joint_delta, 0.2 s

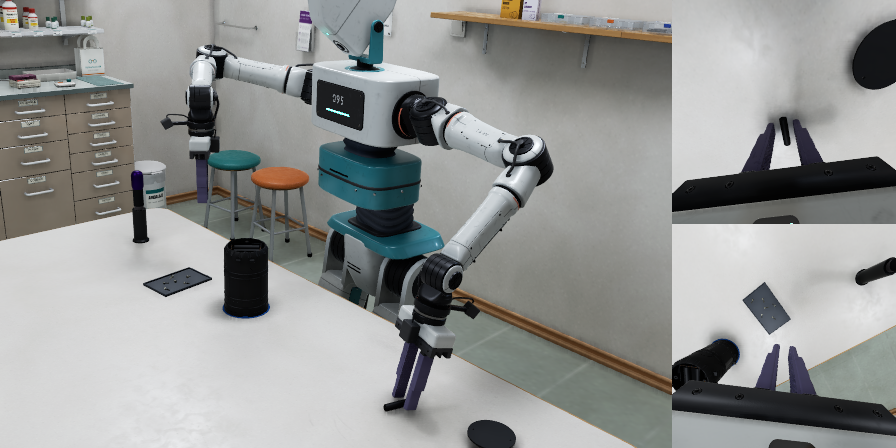R joints 104 43 -106 108 -82 81 94, 437 -183 214, 0 0 -100, -51 -86 0, 17. L joints 59 88 -95 85 -83 42 -17, 374 578 20, 22 -4 -98, 17 99 0, 34. Torso joints 398. Base. Camera 1179 1447 805, -55 -76 -35, -82 57 4

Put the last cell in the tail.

L499499499499500497500500 B500500500
